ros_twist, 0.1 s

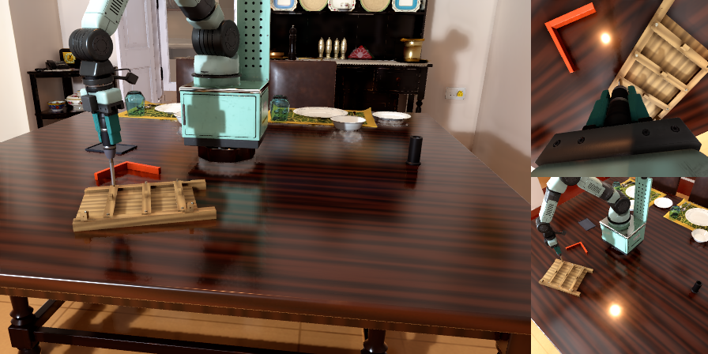R 418 -206 155, -10 5 -99, 44 90 0, 31. Camera 1436 313 429, -94 -12 -33, -13 99 1

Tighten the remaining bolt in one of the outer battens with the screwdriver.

twist: {linear: {x: 0.000, y: 0.000, z: 0.000}, angular: {x: 0.00, y: 0.00, z: 0.00}}
gripper: {position: 0.000}
